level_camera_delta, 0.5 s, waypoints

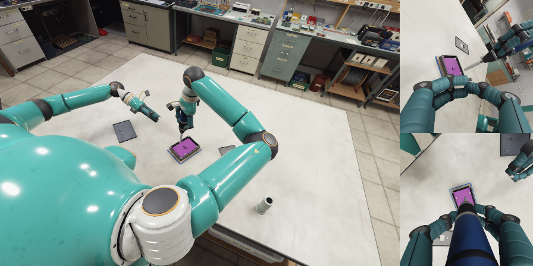R -25 546 537, -13 99 8, -46 -13 88, 27, tips 0 -23 144, 12 21 146, -12 21 146. L -147 608 611, 83 43 -35, 7 -72 -69, 0, tips 0 5 128, 12 -4 130, -12 -4 130. Base. Camera 1530, 6 74 66, 100 -8 0

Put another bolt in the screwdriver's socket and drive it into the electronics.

R470421550520473529485t500531485i500475489m500475489 L500501500500500500500t500498499i500502499m500501499 B500500500
